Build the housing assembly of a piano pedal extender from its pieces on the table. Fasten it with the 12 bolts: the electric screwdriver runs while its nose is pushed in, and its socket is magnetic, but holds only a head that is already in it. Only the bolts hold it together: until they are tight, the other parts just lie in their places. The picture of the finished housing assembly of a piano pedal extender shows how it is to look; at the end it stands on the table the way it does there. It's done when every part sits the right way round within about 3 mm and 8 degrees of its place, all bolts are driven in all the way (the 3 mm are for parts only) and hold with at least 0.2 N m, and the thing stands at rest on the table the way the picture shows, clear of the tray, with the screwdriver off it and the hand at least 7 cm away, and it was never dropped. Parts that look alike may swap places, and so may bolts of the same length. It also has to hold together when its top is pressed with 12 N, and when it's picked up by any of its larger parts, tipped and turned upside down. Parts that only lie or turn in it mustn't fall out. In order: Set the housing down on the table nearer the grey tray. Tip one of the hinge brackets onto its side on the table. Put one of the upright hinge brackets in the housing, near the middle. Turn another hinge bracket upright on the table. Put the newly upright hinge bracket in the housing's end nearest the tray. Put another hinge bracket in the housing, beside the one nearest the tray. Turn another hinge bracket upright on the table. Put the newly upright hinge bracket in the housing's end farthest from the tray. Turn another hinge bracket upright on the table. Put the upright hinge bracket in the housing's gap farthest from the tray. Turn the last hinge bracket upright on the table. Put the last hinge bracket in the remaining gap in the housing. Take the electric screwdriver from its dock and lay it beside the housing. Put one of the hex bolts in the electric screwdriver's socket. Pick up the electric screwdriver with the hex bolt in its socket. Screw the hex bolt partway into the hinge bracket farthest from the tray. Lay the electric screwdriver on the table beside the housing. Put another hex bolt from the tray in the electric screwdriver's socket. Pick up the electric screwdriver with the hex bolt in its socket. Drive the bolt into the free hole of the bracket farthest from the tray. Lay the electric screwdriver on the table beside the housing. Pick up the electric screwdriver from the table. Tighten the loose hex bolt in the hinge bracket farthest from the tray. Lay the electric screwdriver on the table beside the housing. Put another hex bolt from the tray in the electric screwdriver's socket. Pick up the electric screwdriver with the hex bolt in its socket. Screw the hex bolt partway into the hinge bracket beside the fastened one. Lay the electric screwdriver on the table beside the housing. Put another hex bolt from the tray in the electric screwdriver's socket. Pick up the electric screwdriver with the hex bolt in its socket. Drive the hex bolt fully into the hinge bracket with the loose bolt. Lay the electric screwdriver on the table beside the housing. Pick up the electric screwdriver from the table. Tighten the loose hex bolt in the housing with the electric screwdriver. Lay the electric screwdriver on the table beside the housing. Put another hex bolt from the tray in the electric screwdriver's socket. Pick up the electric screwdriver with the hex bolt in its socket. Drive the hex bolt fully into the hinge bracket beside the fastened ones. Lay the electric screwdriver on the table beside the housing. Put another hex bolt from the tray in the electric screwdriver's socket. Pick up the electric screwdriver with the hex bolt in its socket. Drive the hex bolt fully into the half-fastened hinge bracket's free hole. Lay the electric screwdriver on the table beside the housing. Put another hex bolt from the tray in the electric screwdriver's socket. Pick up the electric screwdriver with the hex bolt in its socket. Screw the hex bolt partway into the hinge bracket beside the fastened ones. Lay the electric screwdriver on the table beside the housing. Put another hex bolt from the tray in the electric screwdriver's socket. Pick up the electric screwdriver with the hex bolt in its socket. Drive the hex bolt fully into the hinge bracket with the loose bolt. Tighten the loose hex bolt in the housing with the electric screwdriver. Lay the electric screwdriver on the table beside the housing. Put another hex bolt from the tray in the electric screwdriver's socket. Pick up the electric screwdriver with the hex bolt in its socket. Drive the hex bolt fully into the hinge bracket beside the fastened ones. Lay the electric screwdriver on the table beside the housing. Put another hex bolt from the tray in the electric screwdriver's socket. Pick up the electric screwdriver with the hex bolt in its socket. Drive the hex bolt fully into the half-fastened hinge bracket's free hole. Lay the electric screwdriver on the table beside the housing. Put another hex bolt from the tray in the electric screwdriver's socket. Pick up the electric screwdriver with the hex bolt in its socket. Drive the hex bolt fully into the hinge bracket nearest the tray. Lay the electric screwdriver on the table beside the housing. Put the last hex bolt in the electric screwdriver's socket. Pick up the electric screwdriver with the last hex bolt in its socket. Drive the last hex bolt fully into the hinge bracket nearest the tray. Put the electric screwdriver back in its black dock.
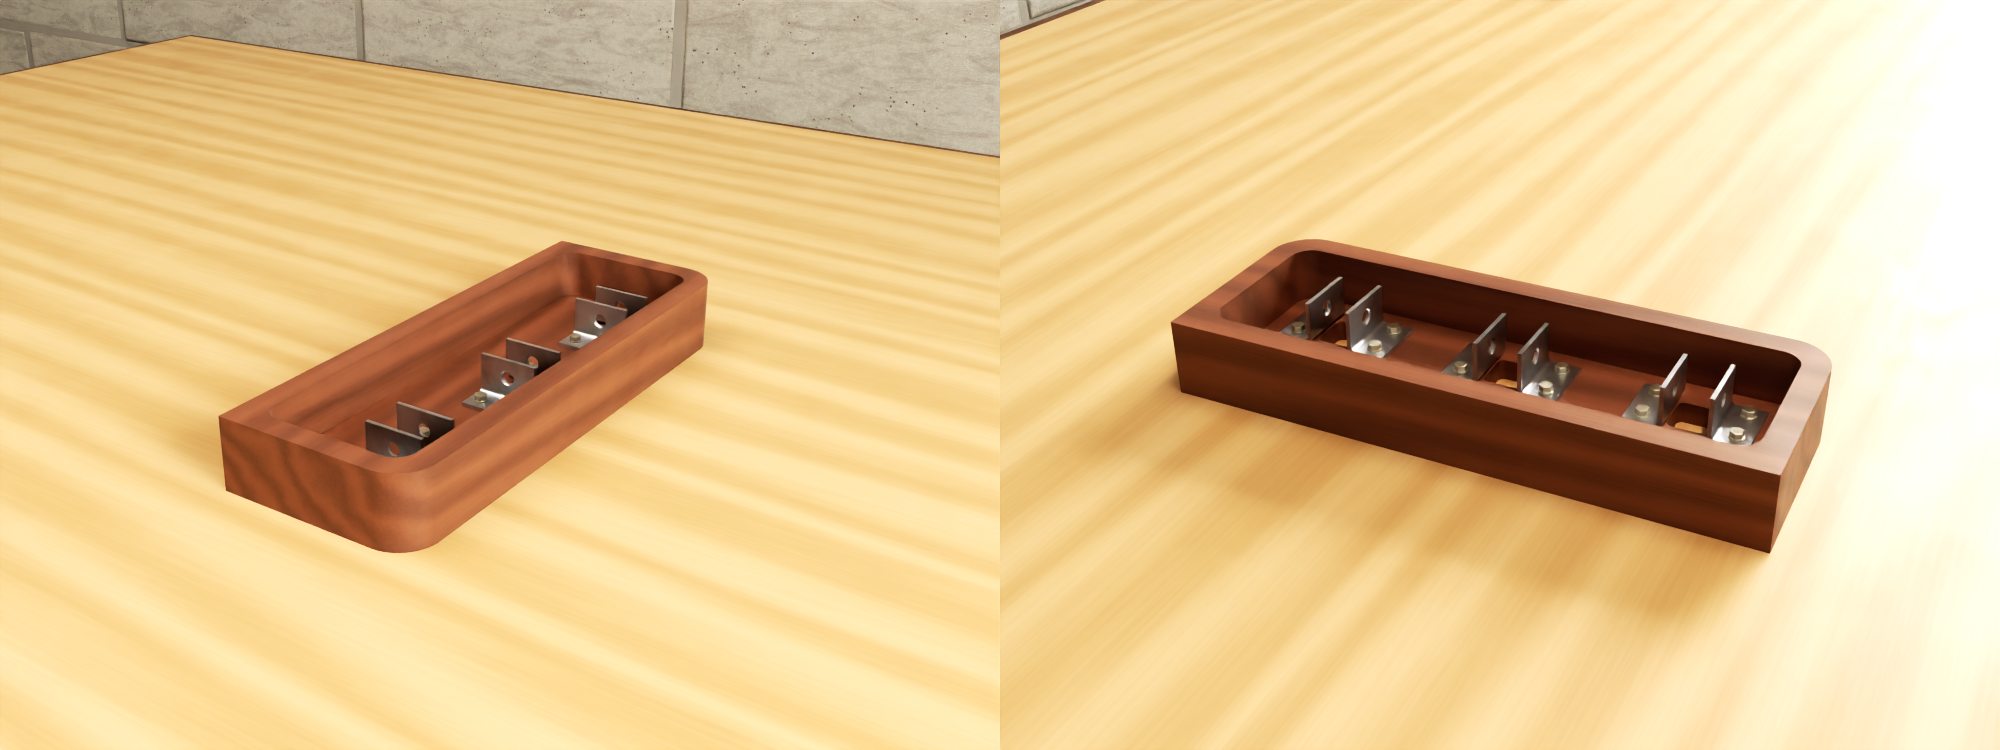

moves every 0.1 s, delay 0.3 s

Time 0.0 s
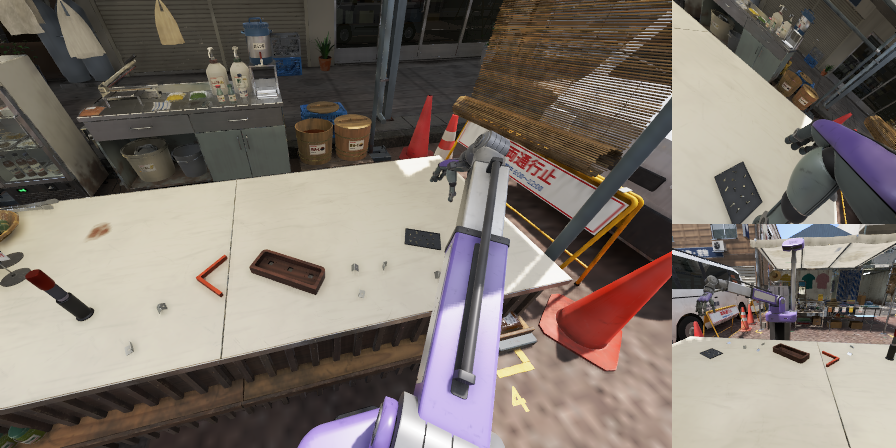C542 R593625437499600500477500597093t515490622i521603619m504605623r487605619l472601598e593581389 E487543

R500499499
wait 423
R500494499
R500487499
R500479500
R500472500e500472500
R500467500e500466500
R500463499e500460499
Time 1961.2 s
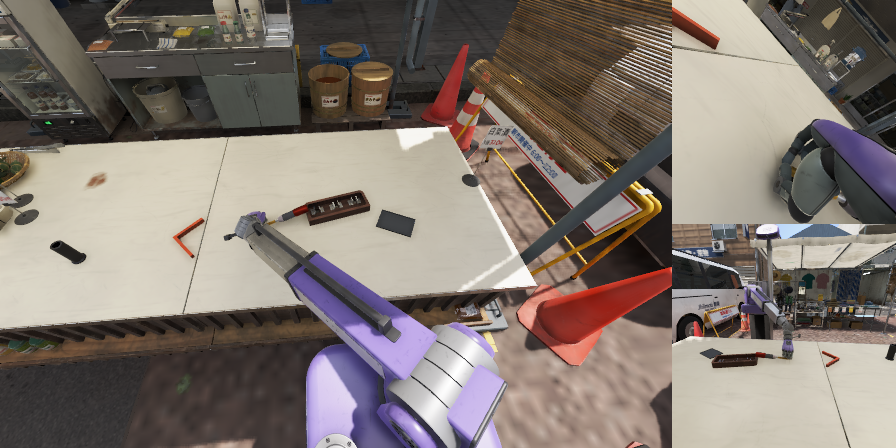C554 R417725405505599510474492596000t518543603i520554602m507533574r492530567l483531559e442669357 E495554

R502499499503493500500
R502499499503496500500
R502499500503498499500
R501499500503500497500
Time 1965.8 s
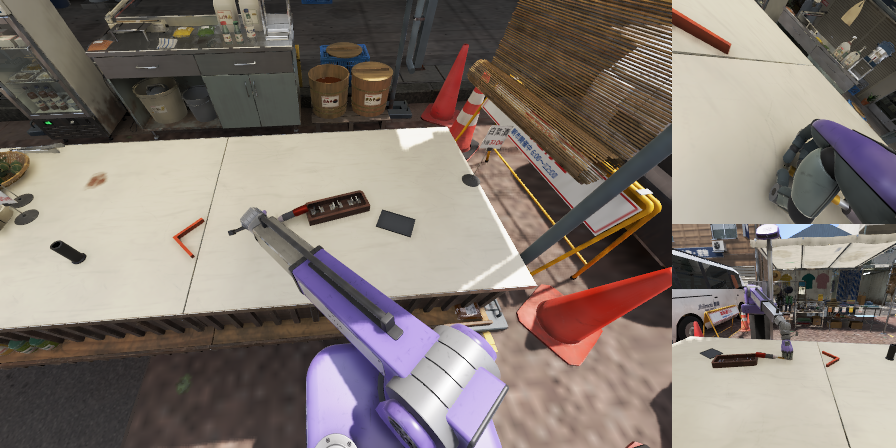C554 R417725404502600499465502594000t518535604i518561605m506536586r491531578l482532570e445666362 E495554

R517474501
R523473503
R525475505
R523481505
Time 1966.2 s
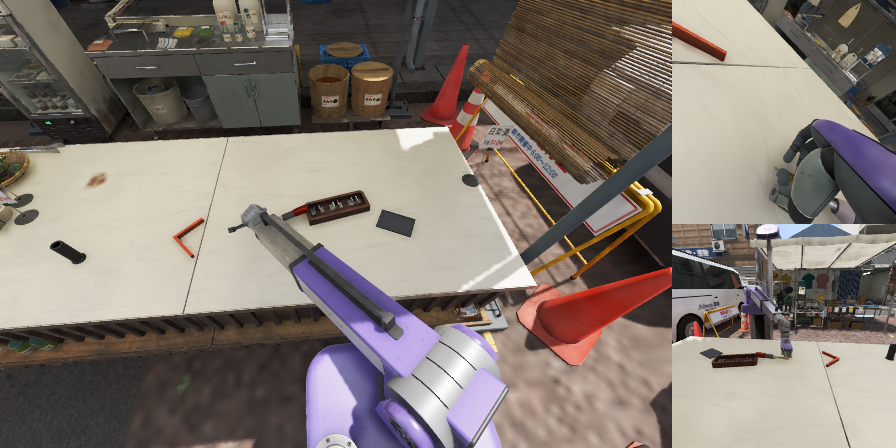C554 R419720405500600499465501594000t518535604i518561604m506536586r491531578l482532570e448662362 E495554

R518486505l501501501
R511492502
hold
hold
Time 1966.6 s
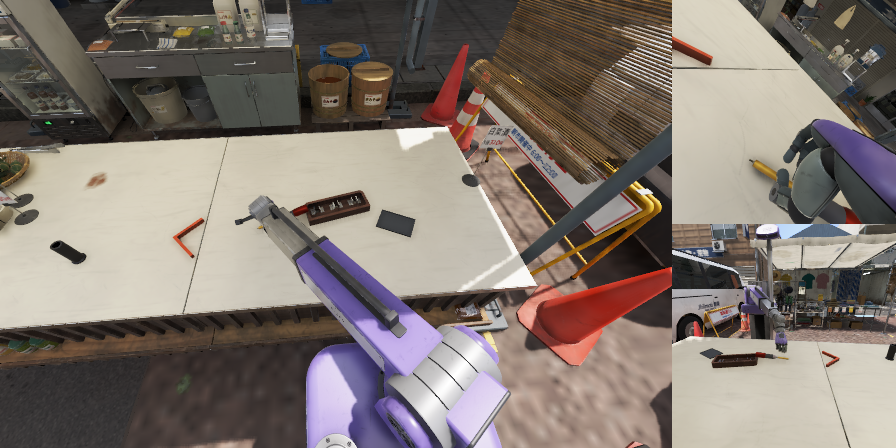C554 R427711407500600499465501594000t518535604i519561604m506536586r491531578l481532570e456654363 E495554

hold
hold
hold
hold
hold
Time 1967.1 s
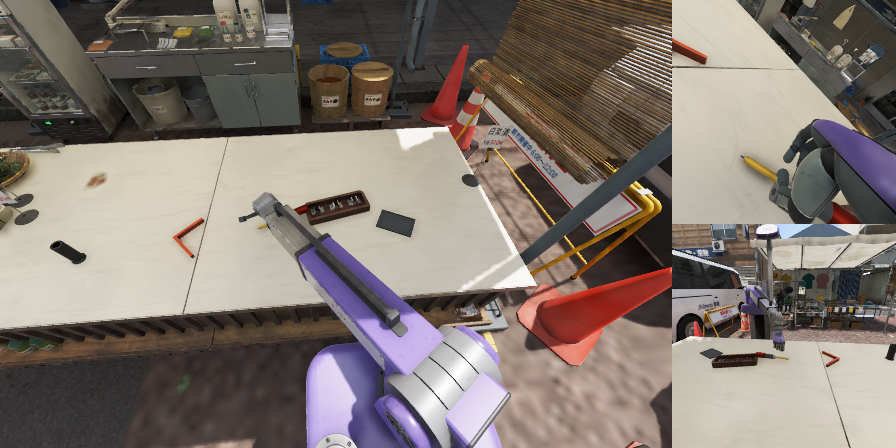C554 R430709407500600499465501594000t518535604i519561604m506536586r491532578l482532570e458652363 E495554

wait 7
Ri500500501
Rt500496504i499505506m500502504r500500501
Rt500486512i497518514m499512519r499503513l500501505
Rt501470517i499532515m498540534r497520534l497511523
Rt499462515i501536509m498560532r496554541l492539534
Rt498469507i503523502m499557518r497566528l490560524
Rt498481501i502512498r499553509l493557507
Ri503505499m500515499r501526498l497532496
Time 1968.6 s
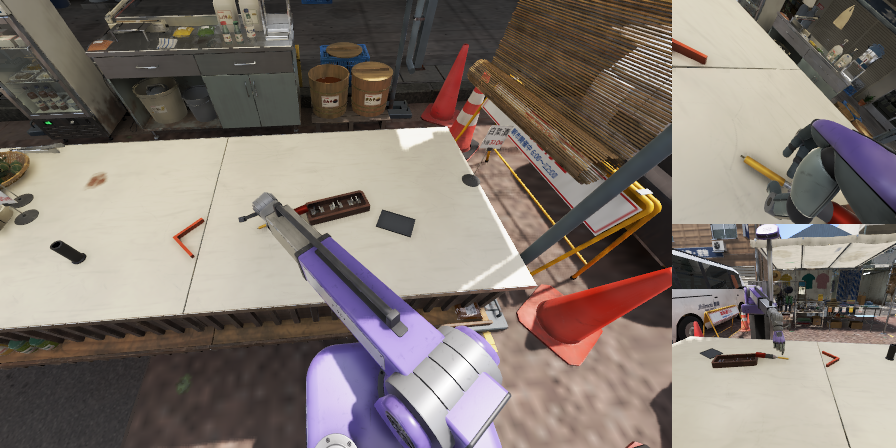C554 R430709407500600499465501594040t518516618i517585620m505557613r490540602l480537585e458653363 E495554

Rt499497499r501509498l500515494
Rt499499500r500505499
R502499500500500501500t499501500i501499500m500499500r500502499
R507497502500498504500t499505500i500496501m500496500r500496499l500499501
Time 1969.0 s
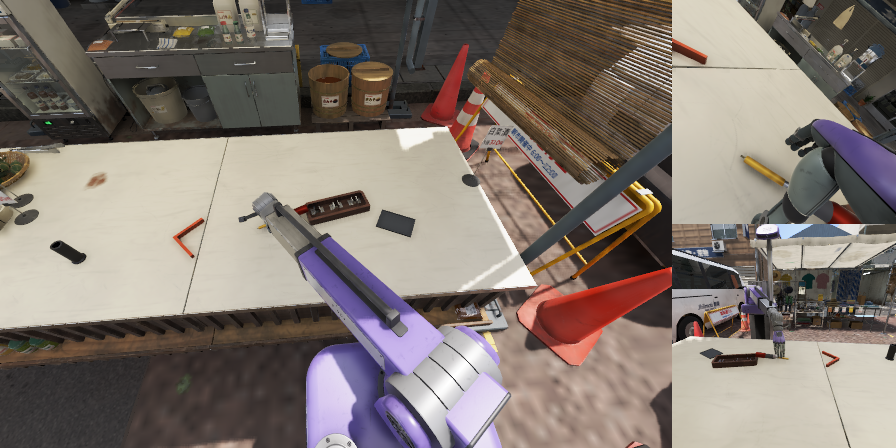C554 R430709407500600499465501594093t516491622i520603619m504604623r488602620l472597601e458653363 E495554

R514494504501496508500t500509500i500493502m500492500r500492500l500495503
R519492506501495513500t500511500i500491503m500490500r500490500l500493504
R521493507501494515500t500511500m500489500r500489500l500493503
R521496508501493517500t500511500i500494501m500489500r500489500l500493503
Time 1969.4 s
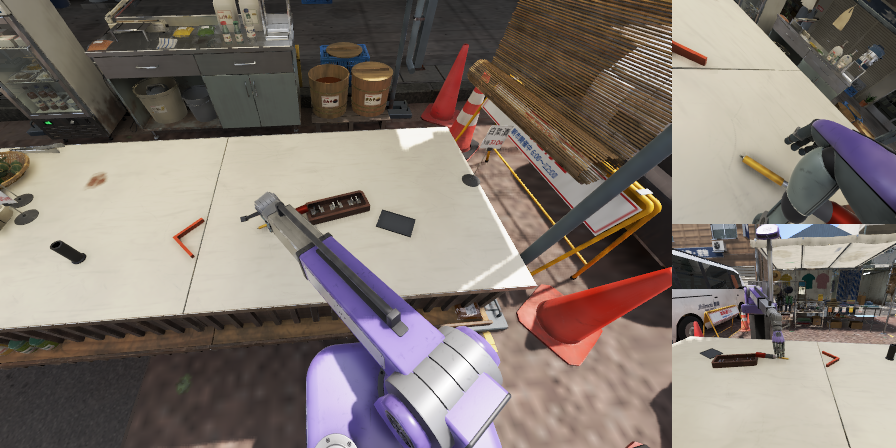C554 R431709408497600499463500593093t515493622i521601619m504603623r488602619l472600599e459653363 E495554

R521498507501493517500t500511500i500494501m500489500r500489500l500492503
R521499507500493517500t500508500i500492501m500495500r500496500
R521500507500493517500i500491501m500495500r500496500l500494502
R520500509500493517500t500498500m500497500l500499501
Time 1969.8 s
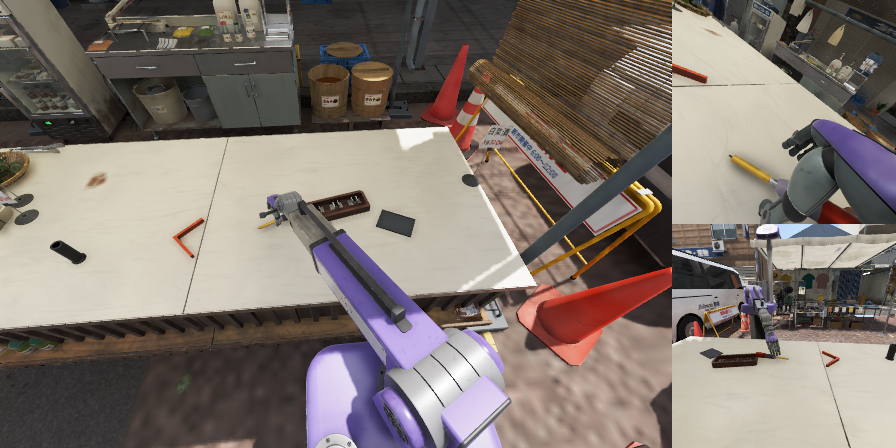C554 R437707410478598500456491589070t515506622i521592622m504589623r488589620l472592603e474654366 E495554

R520501509499493518500t500498500l500498501
R520501508499494516500t499500500
R519500507499494514500t500499500m500499500
R514500504499496509500t500507500i500496500m500497500
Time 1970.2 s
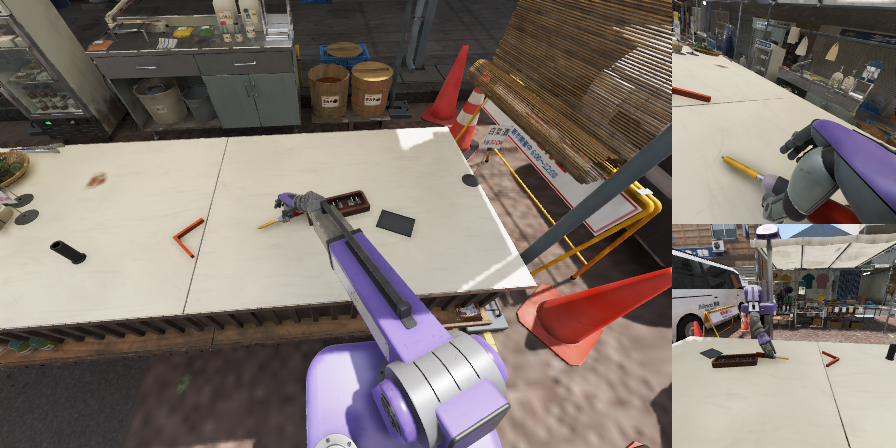C554 R444707413457590497451480585057t515511622i521583623m504583623r488584620l472586605e489659370 E495554

Rt501513499i500492500m500496500
R503499500t501514498i500492500m500496499
Rt500497500i500503500m500502500
hold
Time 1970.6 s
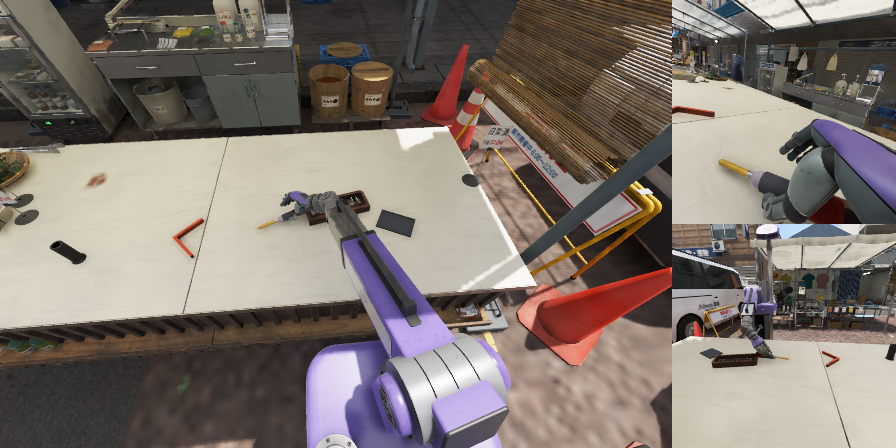C554 R449707416444582493450473582053t515513622i521581623m504581623r488583620l472584606e500666376 E495554

hold
hold
hold
hold
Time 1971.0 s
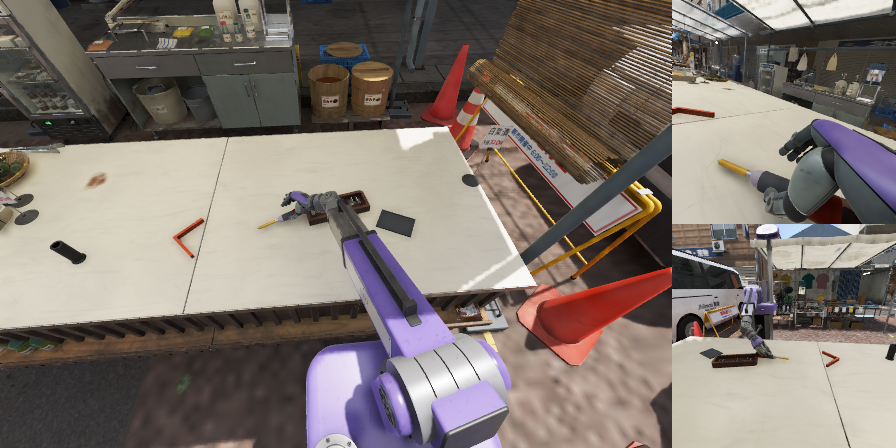C554 R450707416444582492450473582051t515515622i521581623m504582623r488583620l472584606e501666376 E495554

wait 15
R501503500
R502510499501501499500
R502516500
R501518502
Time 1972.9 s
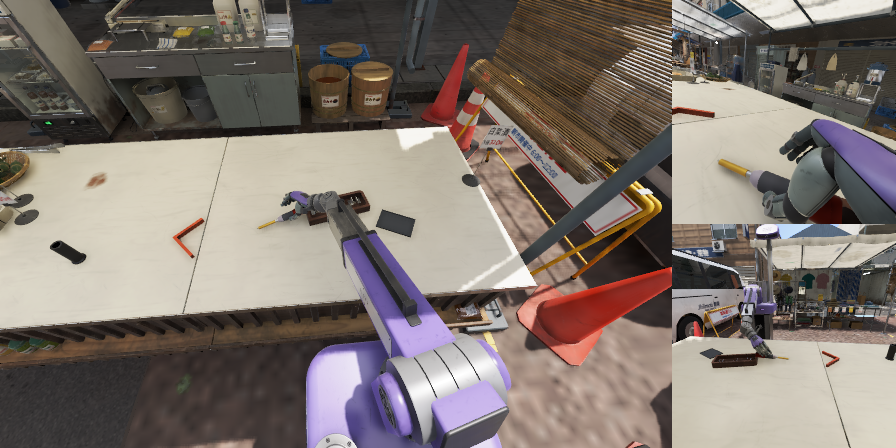C554 R449707416444582492450473582054t515513622i521582623m504582623r488583620l472584606e501666376 E495554

R499518504
R498516504
R499512502
R500508502t500501500i500501500m500499500l500499500
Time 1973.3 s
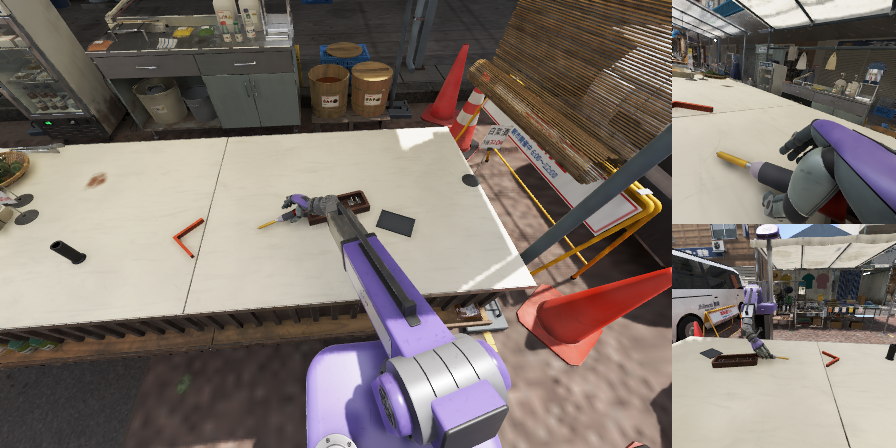C554 R450712416444583493450473582054t515513622i521582623m504582623r488583620l472584606e501670376 E495554

R500503501t500504500i500498500m500496500r500496500l500496501
Rt500505500i500497500m500495500r500495500
Rm500495500l500498500
Rt500502500i500497500r500496500l500497501
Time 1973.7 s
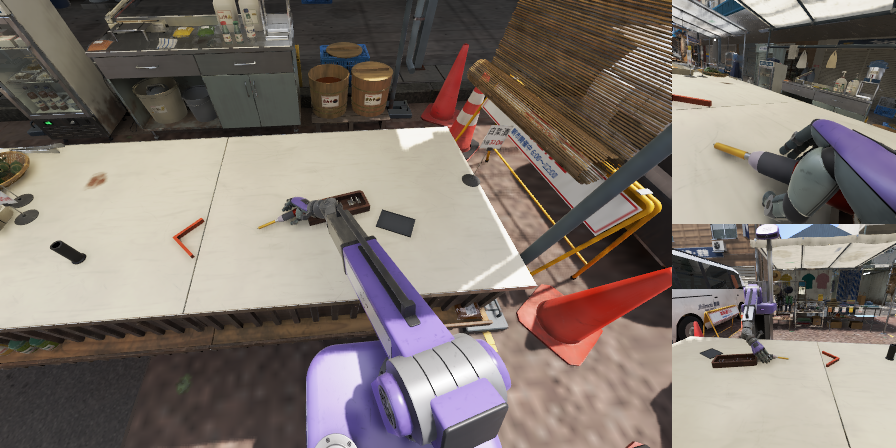C554 R449718418444583493450473582054t515513622i521582623m504582623r488583620l472584606e500675378 E495554

Ri500497500
Ri500497500
Rt500499500i500499500m500499500
Rt500506499i500497500m500495500r500495500l501494501
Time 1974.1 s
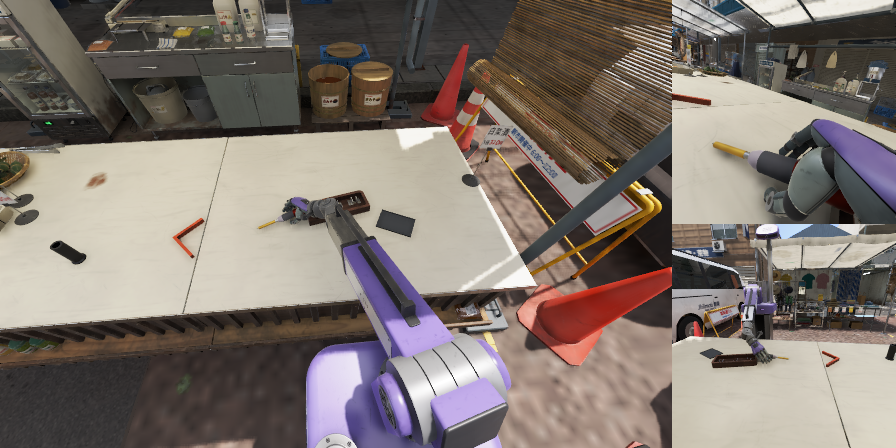C554 R449718418445583494450473582045t515518622i521579623m504577623r488578620l472580607e500675378 E495554

Rt501511498i500494499m500494499r500494500
Rt501516497i500491499m500493499
Rt501513497i500491499m500494499l500498500
Rt500509498m500495499
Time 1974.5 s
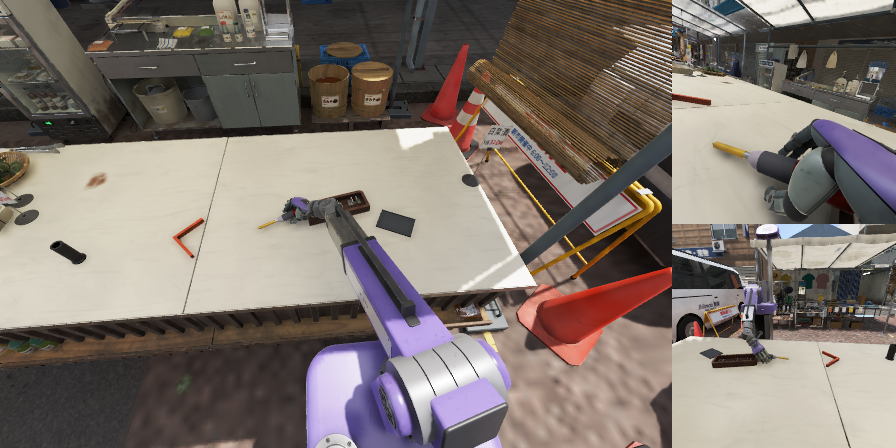C554 R449718418445583494450473582039t515520622i521576623m504574623r488574620l472576607e500675378 E495554

R501500500t500507498i500495499m500495499r500494500l500494500
Rt499493502i500504501m500502501r500499500l500499500
Ri500505501m500499501r500496500l500497500
Rt500499501i500503501m500502501r500497500l500497500
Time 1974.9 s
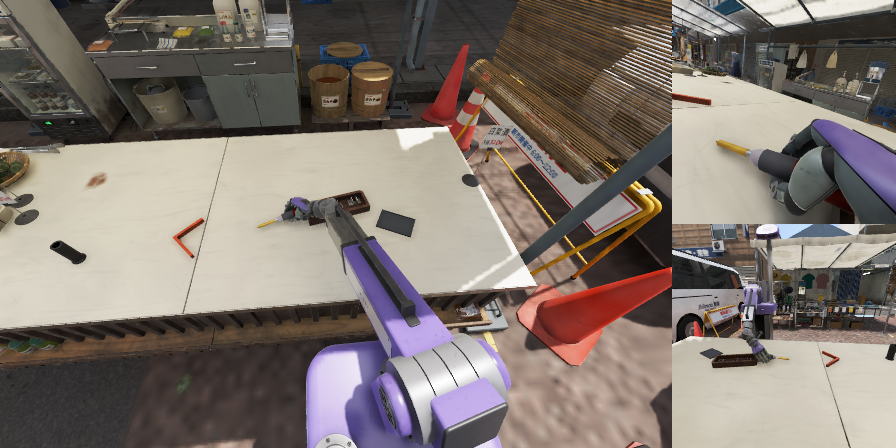C554 R449718418445583494450473582020t516532620i521566622m504566622r488570620l473572608e500675378 E495554

Rt501509498i500496499m500499499r500498500l500498500
Rt502516496i500492499m500497499
R501499500500500500500
Rt501510497i500495499r500498500l500497500
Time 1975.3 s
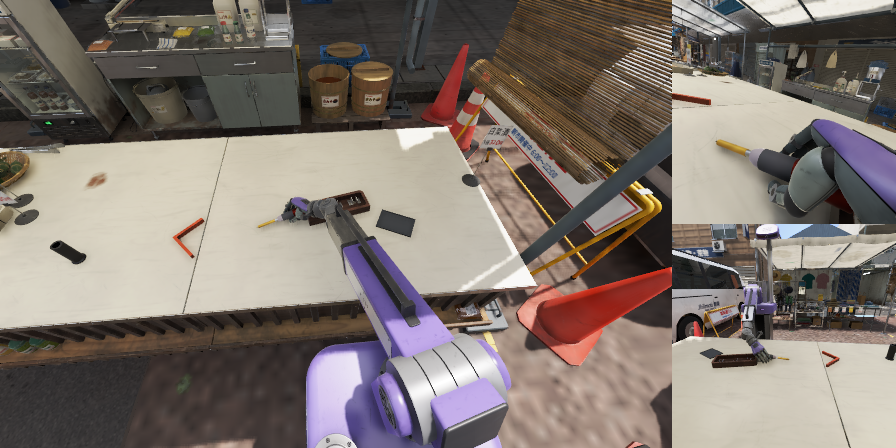C554 R449718418445583494450473582026t515528621i521570623m504566623r488566620l473568608e500675378 E495554

Rt501510497i499494499m500498500r500496500l500496500
Rm500498500
Rl500498500
R501498499t501508497i500494499r500498500l500498500
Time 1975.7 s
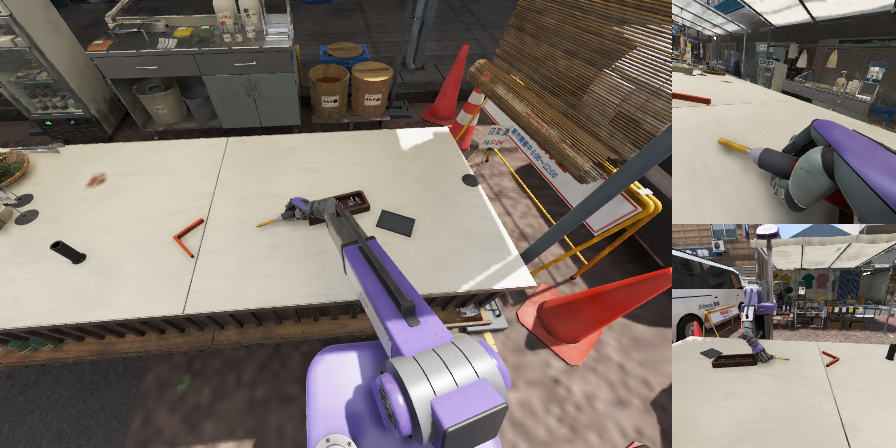C554 R449718418445583494450473582015t516535620i521566623m504563622r488565620l473566608e500675378 E495554

Rt501506498i500495499
Rt500503499i500496499m500501500
R501498499t501508498i500494499m500499500
Rt501511497i500493499
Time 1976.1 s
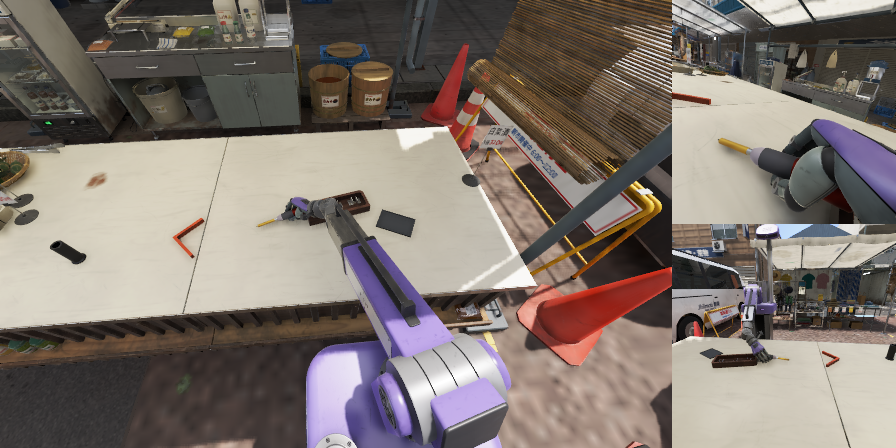C554 R449718418445583494450473582014t515535620i521566623m504561622r488561620l473563608e500675378 E495554

Rt502511496i500492499
Rt502512496m500498500r500499500l499499500
Ri500490498m500498500r500498500l499498500
Rt502512496
Rl500499500
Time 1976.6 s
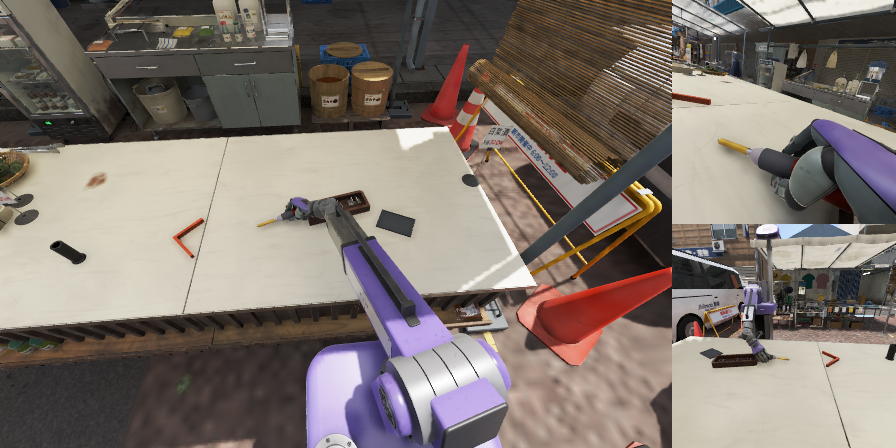C554 R449718418445583494450473582014t515535621i521566623m504561622r488561620l473562608e500675378 E495554

hold
hold
hold
hold
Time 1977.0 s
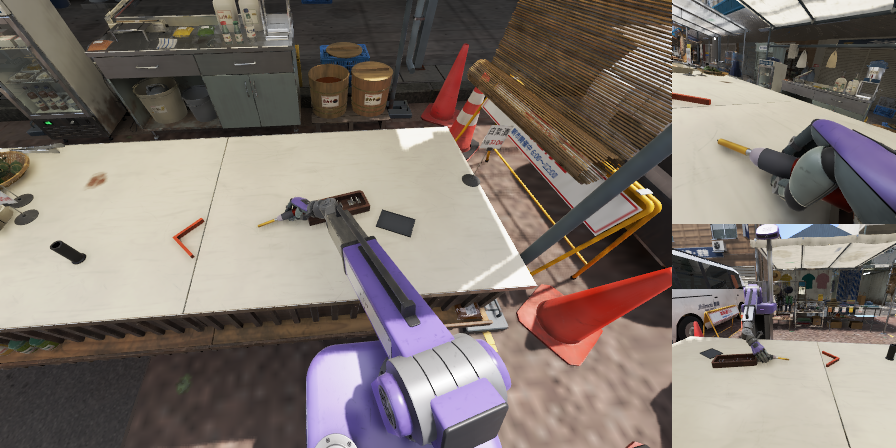C554 R449718418445583494450473582012t515535621i521566623m504559621r488559620l472561608e500675378 E495554

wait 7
R501494499
R501483499
R505471502500499499500t502513495
R514463507501497496500
R525461513502495492500
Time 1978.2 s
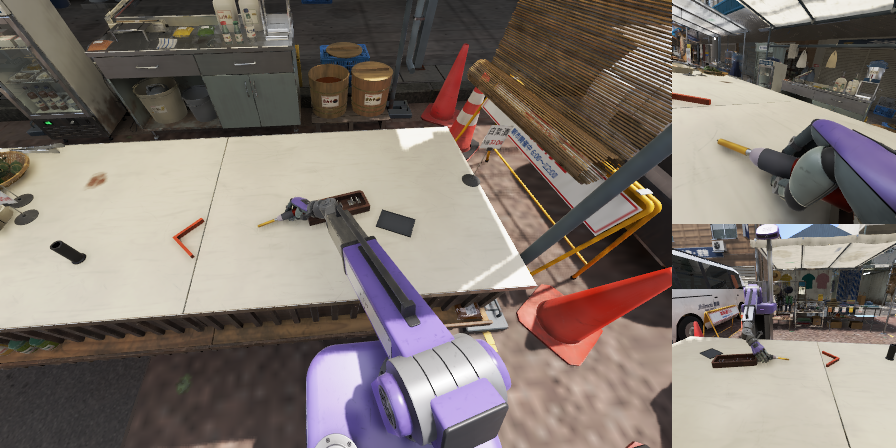C554 R449718418445583494450473582012t515535621i521566623m504559621r488559620l472561608e500675378 E495554

R534462520504494489500
R539464524505492487500
R539466525506491485500t503513495
R537467524507490483500
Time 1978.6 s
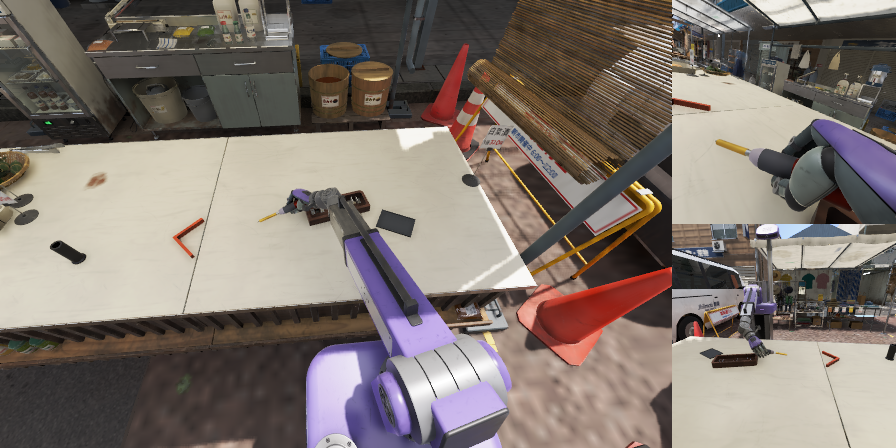C554 R453706420449586493446475580012t514535621i521565623m504559621r488559620l472561608e503663380 E495554

R535469522508490483500
R532472519508490483500
R530474517509490484500
R528475515509490484500
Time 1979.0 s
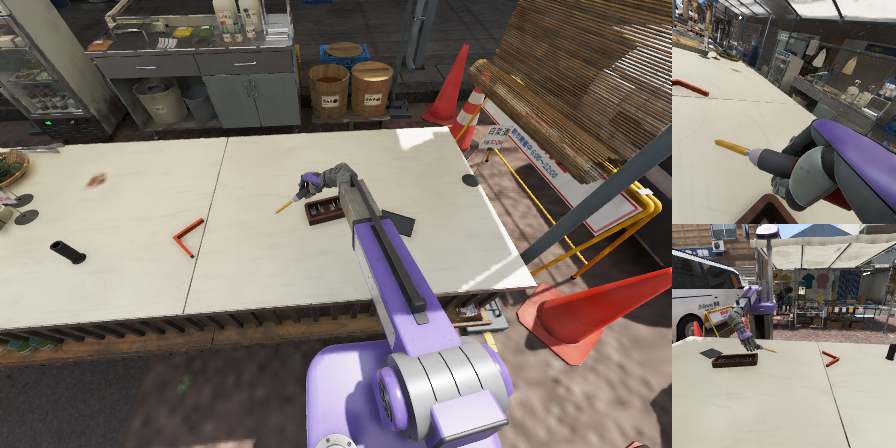C554 R468694429467594495433481572012t514535621i521565623m504559621r488559620l472561608e511648390 E495554

R526477513510489484500
R525480510510489485500
R523482509511490485500
R522484507511490486500
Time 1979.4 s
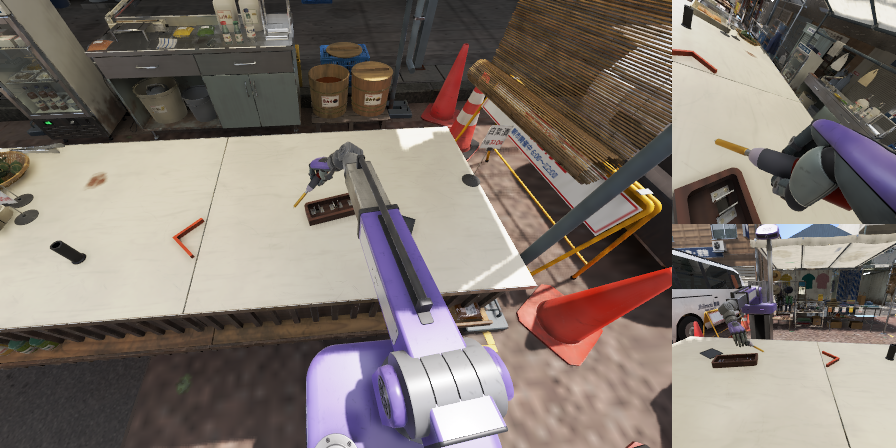C554 R480685437488599503421488561012t514535621i521565623m504559621r488559620l472561608e515636396 E495554

R522485505512490486500
R524488504513490486500
R525490503513490487500t503512496
R528492503513490487500
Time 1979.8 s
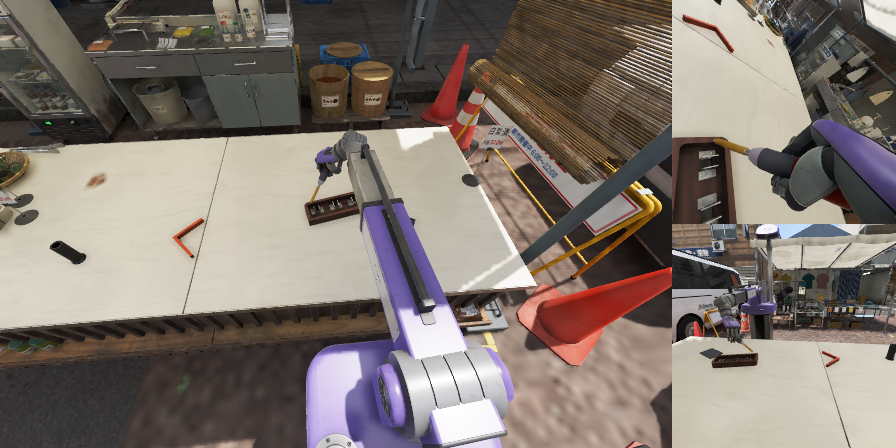C554 R490679441506598517412497548012t515535621i521565623m504559621r488559620l472561608e516628397 E495554

R531493502513490488500
R536494502514490488500
R539496502514490489500
R540498502513491490500t501511496
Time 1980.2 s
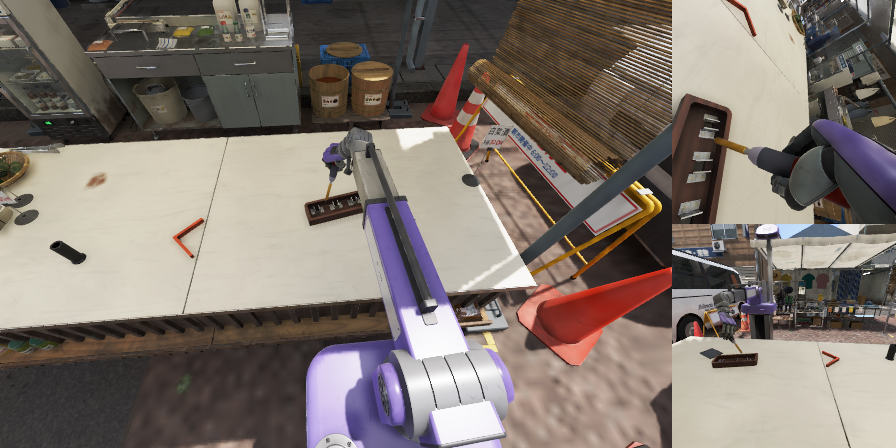C554 R499675444519592535407506536011t516536621i521565623m504559621r488559620l472561608e520625394 E495554

R538501502510493492500
R532504502508495495500
R523508502505497497500t501512496i499490498m500499500r500499500l500499500
R514509501503499498500
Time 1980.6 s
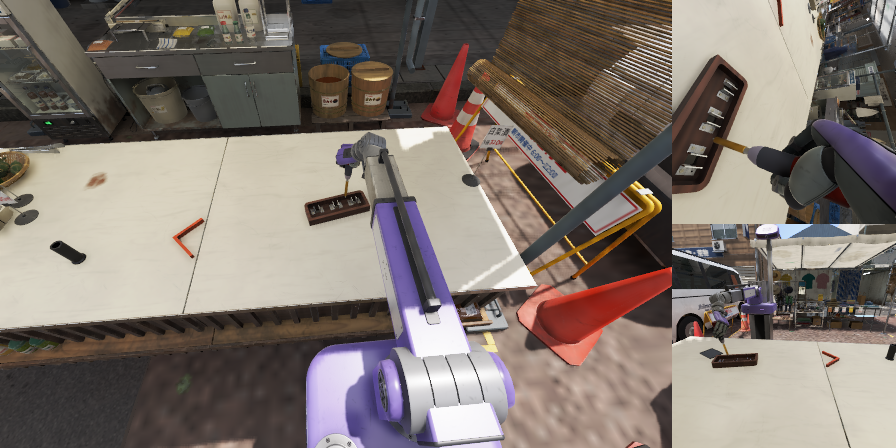C554 R514674446526580554404514526011t516537621i521565623m504559621r488559620l472561608e529626389 E495554

hold
Rm500499500l500499500
hold
hold
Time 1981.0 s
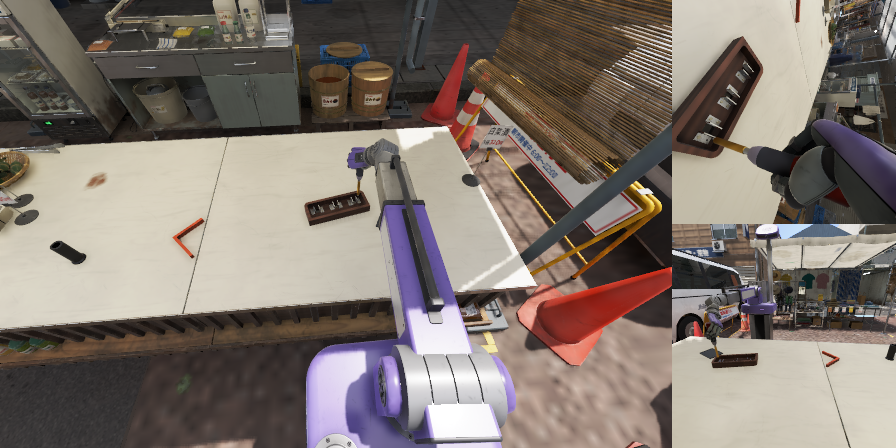C554 R523677447527574561404517522010t516537621i521565623m504558621r488558620l472560608e536630388 E495554

hold
Rt500511496
hold
hold
hold
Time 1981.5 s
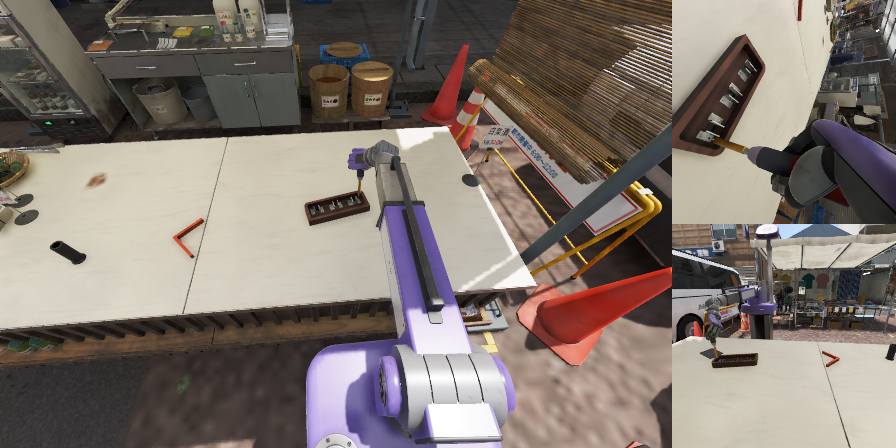C554 R523677447528574561404518522010t516537621i521566623m504557621r488558620l472559608e537631388 E495554

Ri500490498
hold
hold
hold
hold
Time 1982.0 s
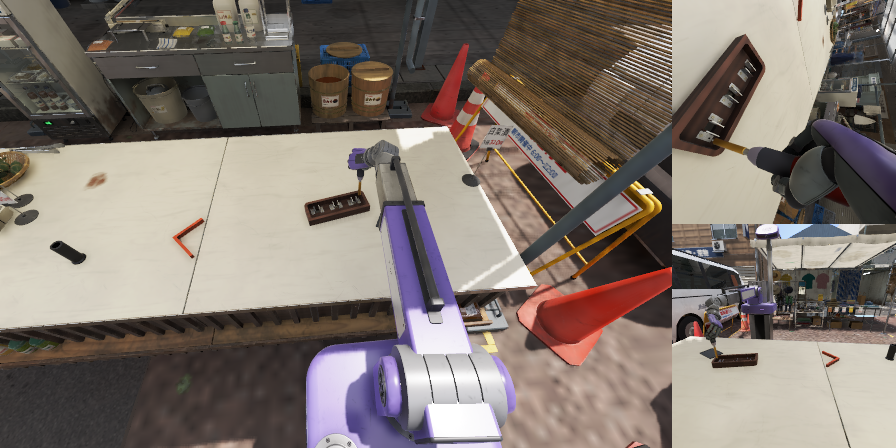C554 R523677447528574561404518522010t515537621i521565623m504557621r488558620l472559608e536631388 E495554

hold
hold
hold
hold
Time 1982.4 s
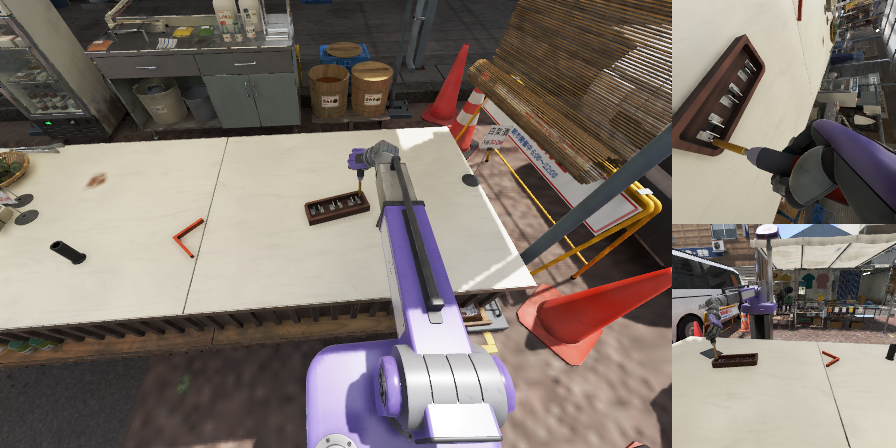C554 R523677447528574561404518522010t515537621i521565623m504557621r488558620l472559608e536631388 E495554

hold
hold
hold
hold
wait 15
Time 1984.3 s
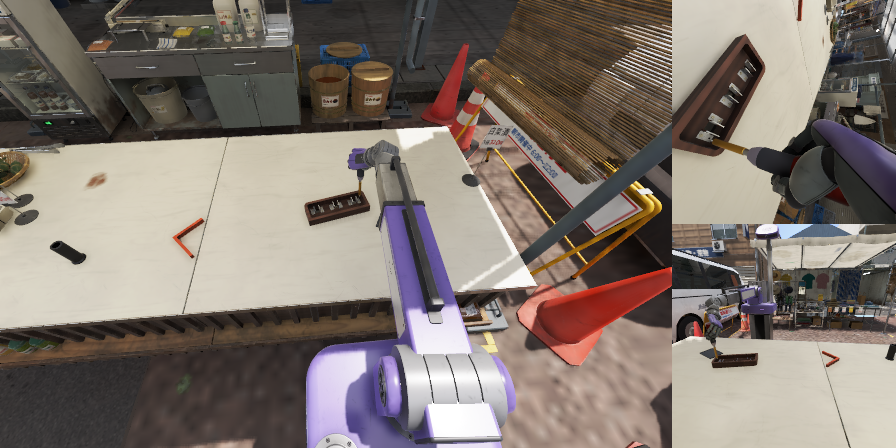C554 R523677447528574561404518522010t515537621i521565623m504557621r488558620l472559608e536631388 E495554

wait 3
R501499499
R501502498503499501500
R501506498506499502500
R500510498505500502500
R500512499
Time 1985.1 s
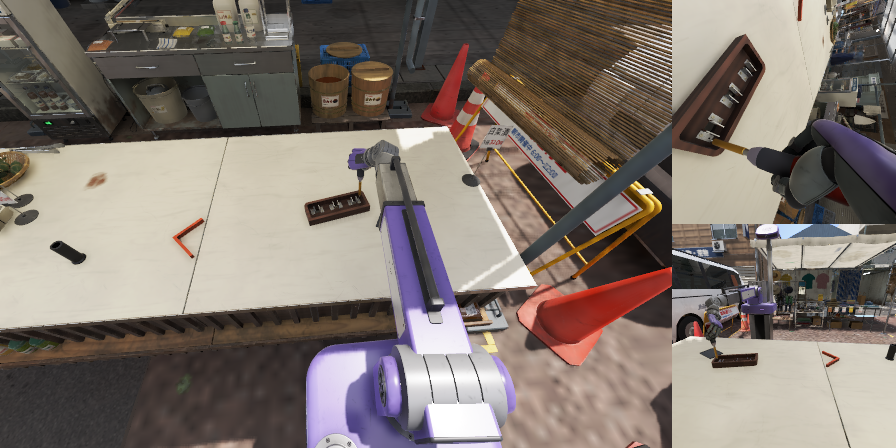C554 R523677447528574561404517522010t515537621i521565623m504557621r488558620l472559608e537631388 E495554

R500511499
R501507499
R501503498
R501501498
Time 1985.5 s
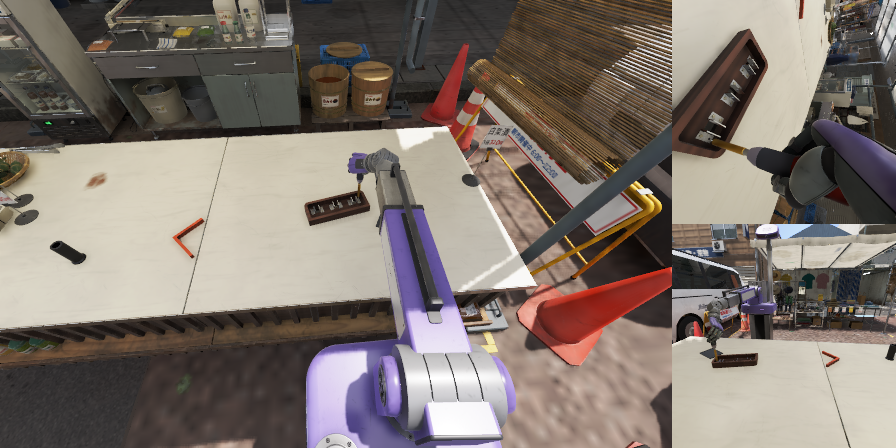C554 R523682447526571565404514523010t515537621i521565623m504557621r488558620l472559608e537636386 E495554

hold
hold
hold
hold
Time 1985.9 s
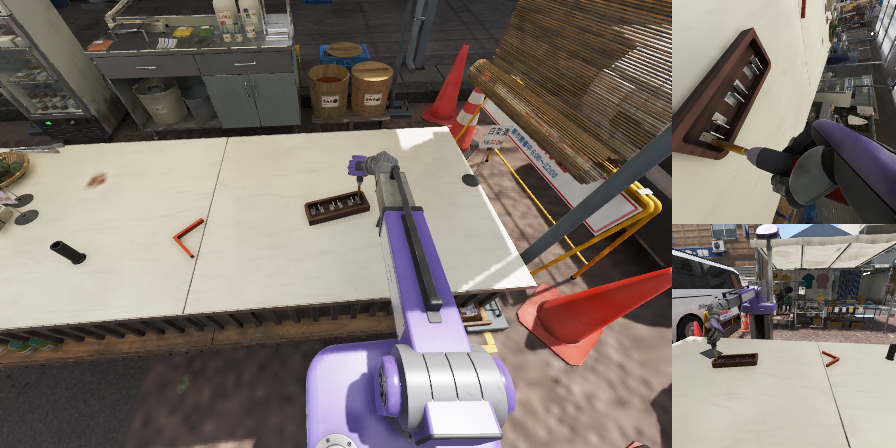C554 R523684447526571565404514523010t515537621i521565623m504557621r488558620l472559608e537638385 E495554

hold
hold
hold
hold
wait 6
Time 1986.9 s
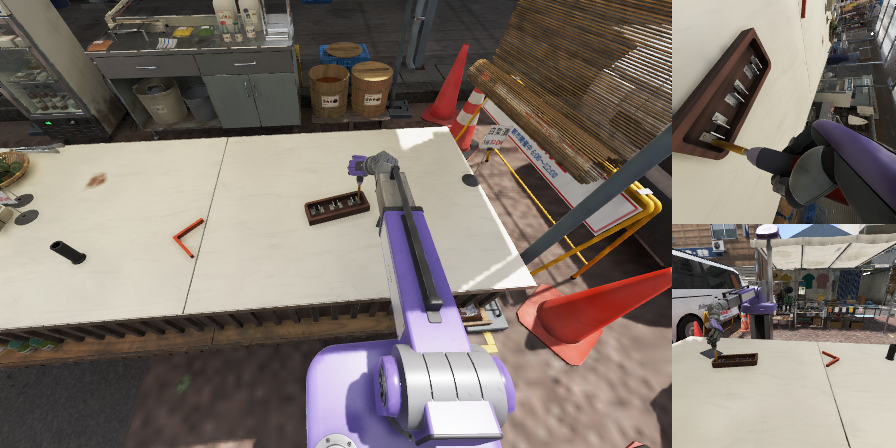C554 R523684447526571565404515523010t515537621i521565623m504557621r488558620l472559608e537638385 E495554

hold
Rt502512496
hold
hold
Rt501512495
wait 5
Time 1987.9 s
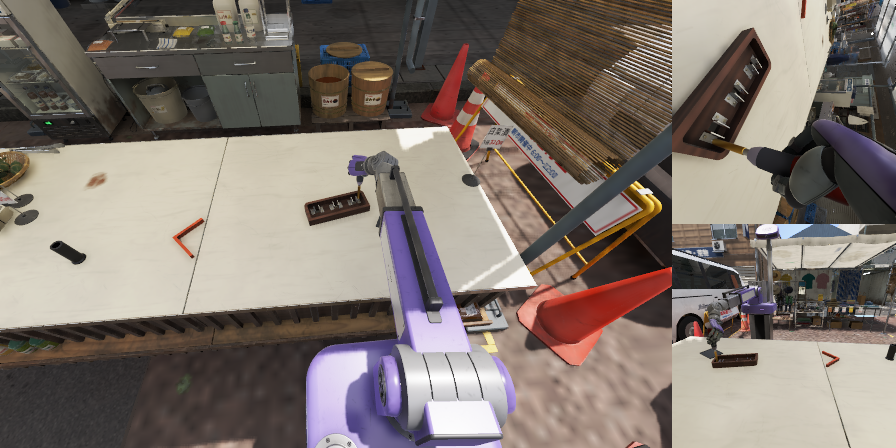C554 R523684447526571565404515523010t515537621i521565623m504557621r488558620l472559608e537638385 E495554

hold
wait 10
R500498499500500501500
R500499499500500502500
hold
